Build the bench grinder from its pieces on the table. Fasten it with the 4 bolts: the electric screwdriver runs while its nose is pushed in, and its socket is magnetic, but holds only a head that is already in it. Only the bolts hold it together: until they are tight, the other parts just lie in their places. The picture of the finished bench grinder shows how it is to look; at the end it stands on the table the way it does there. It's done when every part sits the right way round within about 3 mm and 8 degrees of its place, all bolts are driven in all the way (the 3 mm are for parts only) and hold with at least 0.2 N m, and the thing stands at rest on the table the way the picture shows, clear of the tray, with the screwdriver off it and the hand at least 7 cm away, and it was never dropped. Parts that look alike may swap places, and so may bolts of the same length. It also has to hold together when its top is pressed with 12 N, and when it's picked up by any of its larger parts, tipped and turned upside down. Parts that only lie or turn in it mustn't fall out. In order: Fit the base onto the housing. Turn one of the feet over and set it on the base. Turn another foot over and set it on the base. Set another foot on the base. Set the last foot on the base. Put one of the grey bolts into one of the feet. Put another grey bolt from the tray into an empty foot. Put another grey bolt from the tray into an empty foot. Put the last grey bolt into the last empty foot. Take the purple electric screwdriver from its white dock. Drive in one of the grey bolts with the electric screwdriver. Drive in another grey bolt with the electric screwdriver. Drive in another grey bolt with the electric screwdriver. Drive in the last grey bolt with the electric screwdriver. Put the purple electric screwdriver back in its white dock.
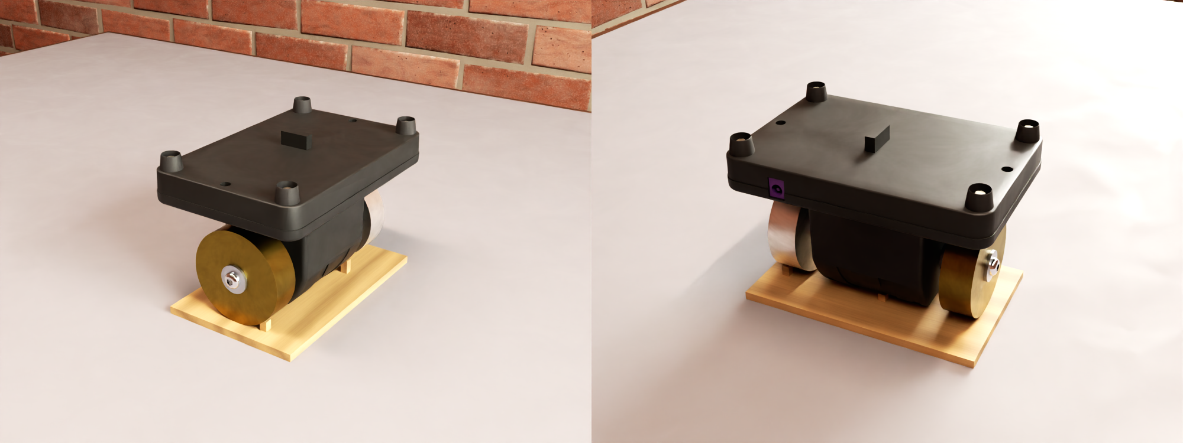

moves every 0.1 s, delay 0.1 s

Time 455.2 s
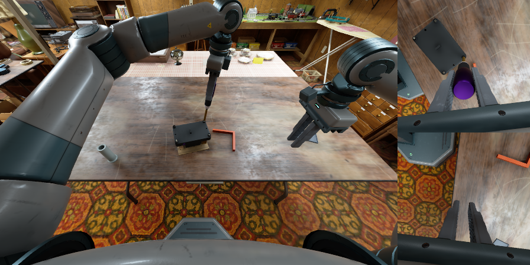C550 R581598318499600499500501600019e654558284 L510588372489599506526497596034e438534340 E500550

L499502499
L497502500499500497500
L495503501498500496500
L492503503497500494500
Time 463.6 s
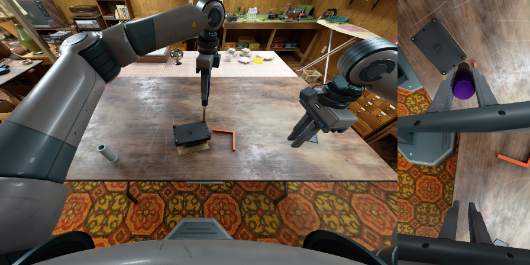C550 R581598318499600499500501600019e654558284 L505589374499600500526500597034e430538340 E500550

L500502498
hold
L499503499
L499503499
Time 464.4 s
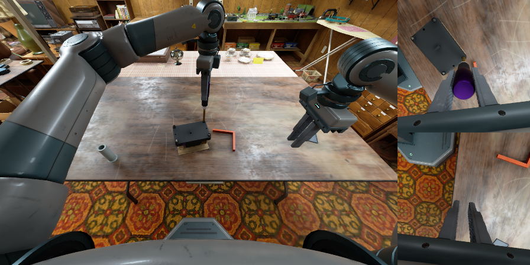C550 R581598318499600499500501600019e654558284 L505589374499600501524500597034e429538340 E500550

L500503499
L500504499
hold
hold
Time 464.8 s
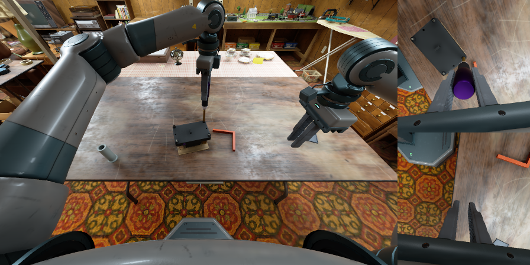C550 R581598318499600499500501600019e654558284 L506589374499600501526500597034e430538340 E500550

hold
L499504499
hold
hold
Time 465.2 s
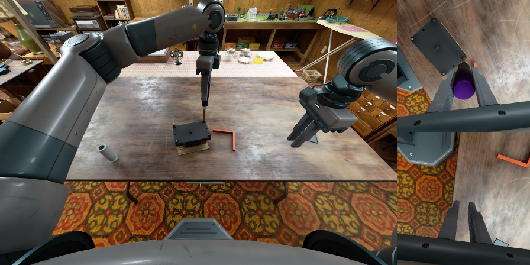C550 R581598318499600499500501600019e654558284 L506590374499600501526500597034e430538340 E500550

hold
hold
hold
hold
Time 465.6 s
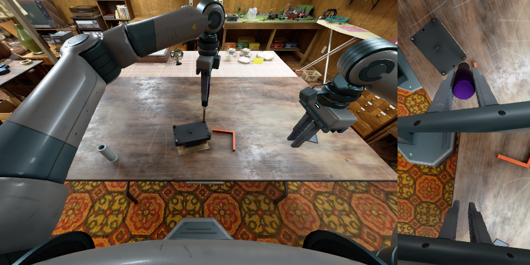C550 R581598318499600499500501600019e654558284 L506590374499600500526500597034e430538340 E500550

L500504499
hold
hold
hold
hold
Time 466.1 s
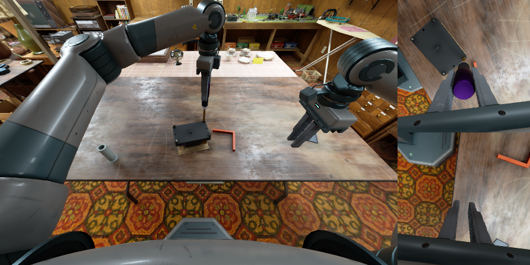C550 R581598318499600499500501600019e654558284 L506590374499600501526500597034e430538340 E500550

hold
hold
hold
hold
hold
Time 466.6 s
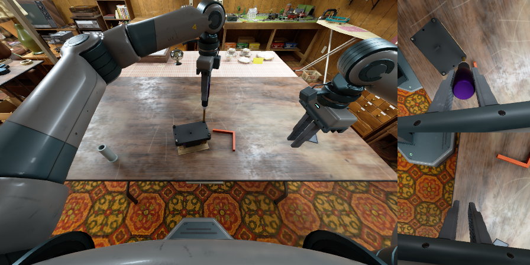C550 R581598318499600499500501600019e654558284 L506590374499600500526500597034e430538340 E500550

hold
hold
hold
hold
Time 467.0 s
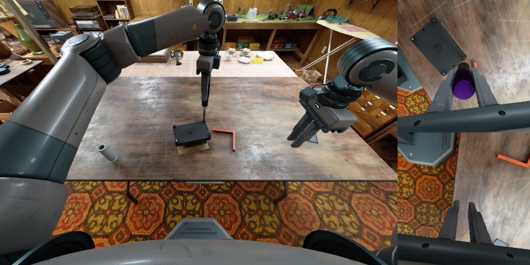C550 R581598318499600499500501600019e654558284 L506590374499600500526500597034e430538340 E500550

hold
hold
hold
hold
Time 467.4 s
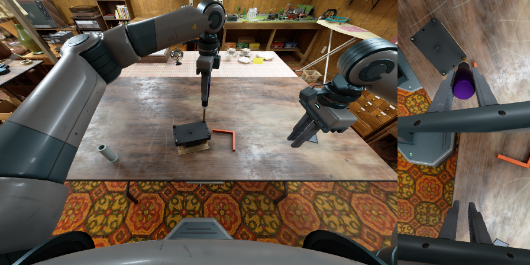C550 R581598318499600499500501600019e654558284 L506590374499600500526500597034e430538340 E500550

hold
hold
hold
hold
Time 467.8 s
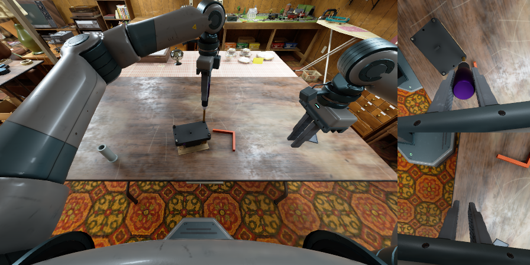C550 R581598318499600499500501600019e654558284 L506590374499600500526500597034e430538340 E500550

hold
hold
hold
hold
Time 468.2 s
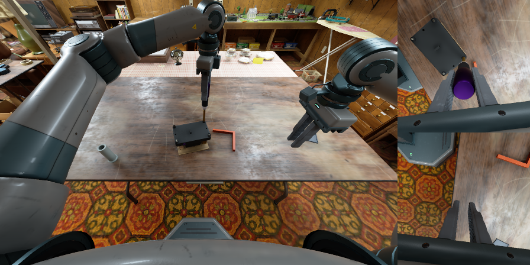C550 R581598318499600499500501600019e654558284 L506590374499600500526500597034e430538340 E500550

hold
hold
hold
hold
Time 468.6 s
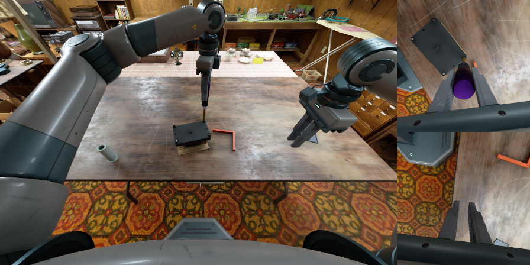C550 R581598318499600499500501600019e654558284 L506590374499600500526500597034e430538340 E500550

hold
hold
hold
hold
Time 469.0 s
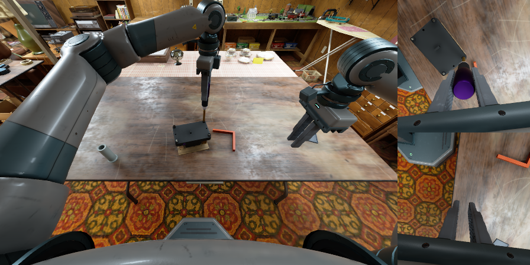C550 R581598318499600499500501600019e654558284 L506590374499600500526500597034e430538340 E500550

hold
hold
hold
hold
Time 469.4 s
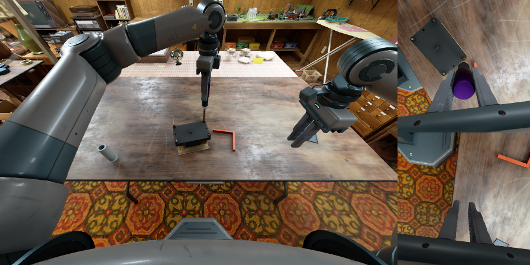C550 R581598318499600499500501600019e654558284 L506590374499600500526500597034e430538340 E500550

hold
hold
hold
hold
hold
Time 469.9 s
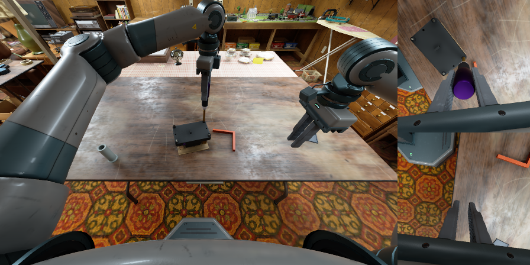C550 R581598318499600499500501600019e654558284 L506590374499600501526500597034e430538340 E500550

hold
hold
hold
hold
hold
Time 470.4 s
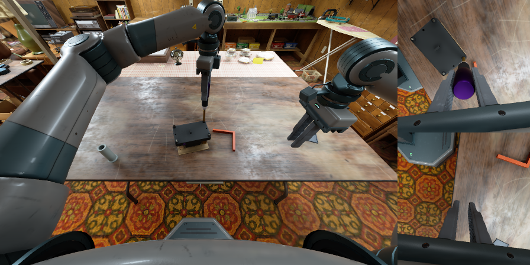C550 R581598318499600499500501600019e654558284 L506590374499600501526500597034e430538340 E500550

hold
hold
hold
hold
hold
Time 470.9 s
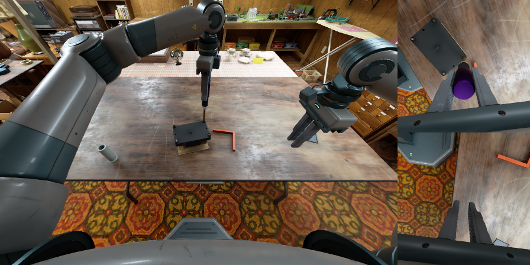C550 R581598318499600499500501600019e654558284 L506590374499600501526500597034e430538340 E500550

hold
hold
hold
L499502499
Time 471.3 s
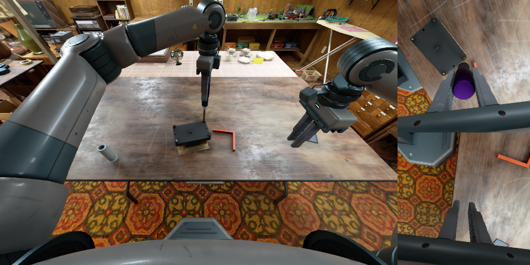C550 R581598318499600499500501600019e654558284 L506590374499600500526500597034e430538340 E500550

L499500498
L498495498e497491499
L496489496e494484497
L491482492499500498500
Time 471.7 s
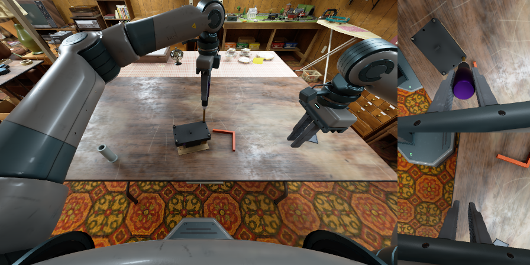C550 R581598318499600499500501600019e654558284 L505589374499600501526500597034e429538340 E500550

L484474487499500497500
L474470482498500496500
L466473479498500495500
L458478475498500494500
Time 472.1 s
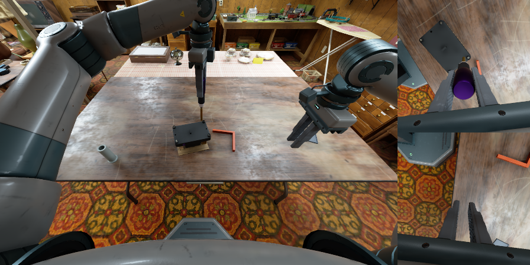C550 R582596318499600499501501600019e655555283 L500578369504600500527499596034e420529338 E500550

L452484471498500493500
L449489468498500493500
L447496466497500493500
L448503467497500493500
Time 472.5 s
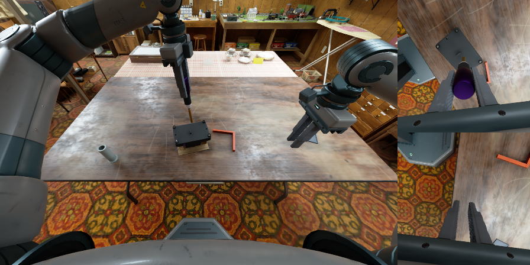C550 R581599318499600499500501600019e654558283 L482577358512599498526499597034e397534331 E500550

L450509468497500493500
L455512469497500494500e445519471
L461513473498500494500
L470511478498500496500
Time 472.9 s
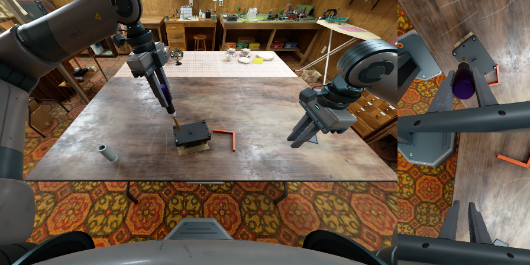C550 R582593314499600499501501600019e655553278 L469574346519598495527499596034e383534321 E500550

L479509484498500497500
L488505490
L494502495
hold
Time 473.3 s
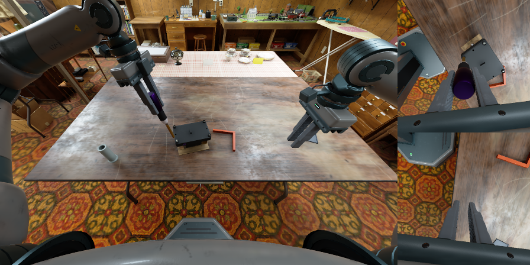C550 R583593314499600499501501600019e655553278 L462578341523597493527500596034e372538314 E500550

hold
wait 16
L500499498
L502501498
L503502498
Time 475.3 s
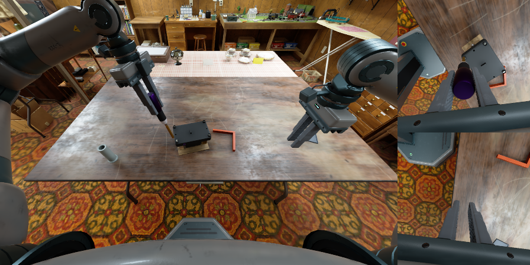C550 R582593314499600499501501600019e655553278 L462578341523597493527500596034e372538314 E500550

L505502498
L505502498
L504502498
L503503498
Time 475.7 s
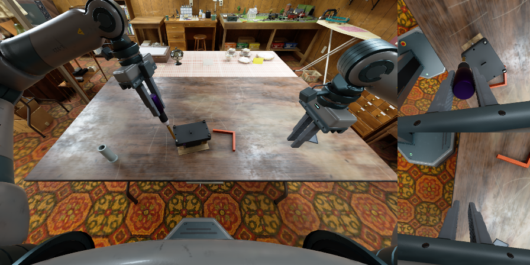C550 R583593314499600499501501600019e655553278 L464579340523597493527500596034e373539315 E500550

L503503498
L502503498
L502502498
L501502498
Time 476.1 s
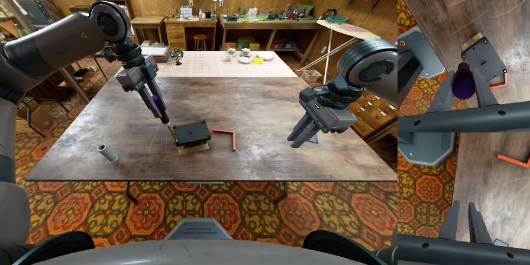C550 R582593314499600499501501600019e655553278 L465581340523597493527500596034e374539315 E500550

L500502498
L500502499
L499502500
L499502500
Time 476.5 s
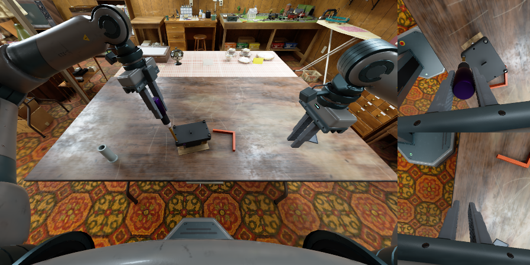C550 R582593314499600499501501600019e655553278 L465582340523597493527500596034e374540315 E500550

L500502499
hold
L499498499
hold
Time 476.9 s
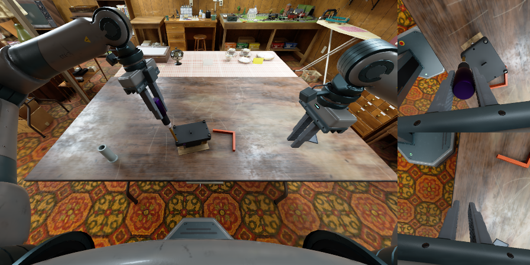C550 R582593314499600499501501600019e655553278 L465583340523597493527500596034e374541315 E500550

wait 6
L500499499
L500500499
L501501499
L502502500
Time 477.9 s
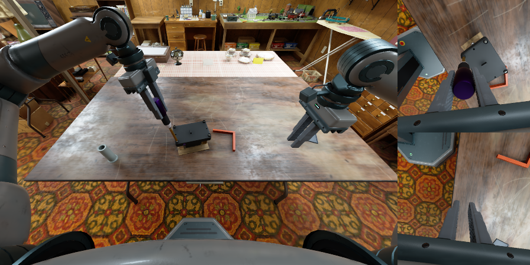C550 R582593314499600499501501600019e655553278 L465583340523597493527501596034e374541315 E500550

L503502500
L505501500501500501500
L507500500501500503500
L511499500501500505500
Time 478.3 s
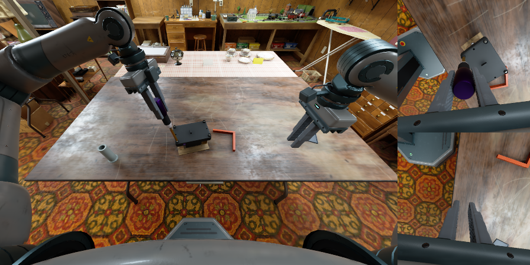C550 R582593314499600499501501600019e655553278 L466583340521598493527501596034e376540317 E500550

L514499500501500508500
L517499499501500510500
L519500499501501511500
L519501499501501511500
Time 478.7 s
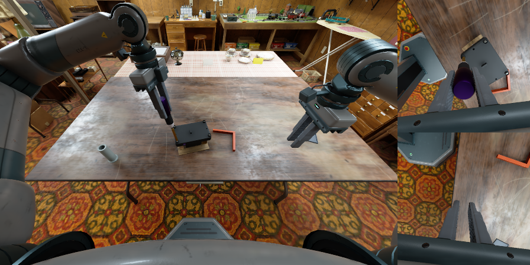C550 R583593314499600499501501600019e655553279 L470582341512599493527504596034e384536322 E500550

L518501499501500511500
L516501499501500510500
L513500499501500507500
L510500499500500505500
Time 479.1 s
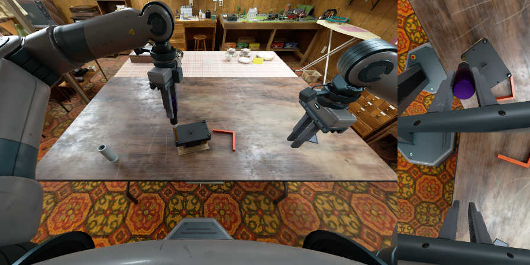C550 R582599318499600499500501600019e654558284 L475588344495600493526508596034e398536332 E500550

hold
hold
hold
hold
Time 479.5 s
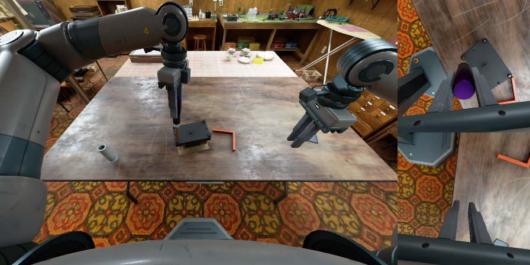C550 R581598318499600499500501600019e654558284 L477588344491599493525509596034e401535333 E500550

hold
Le504529506
L500501499
hold
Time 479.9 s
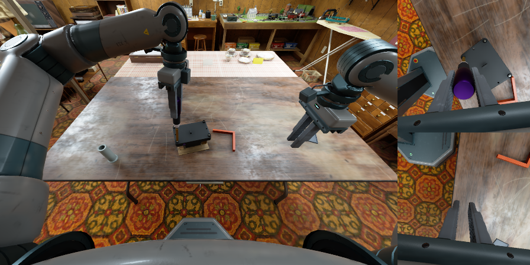C550 R582599318499600499500501600019e654558284 L477588344491599493525509596034e402541334 E500550

L500502499
L500503499
hold
hold
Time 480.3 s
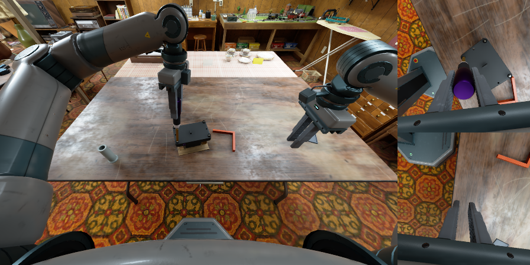C550 R582599318499600499500501600019e654558284 L477589344491599493525509596034e403543335 E500550

L500503499
hold
L499503499
L498502498503500497500
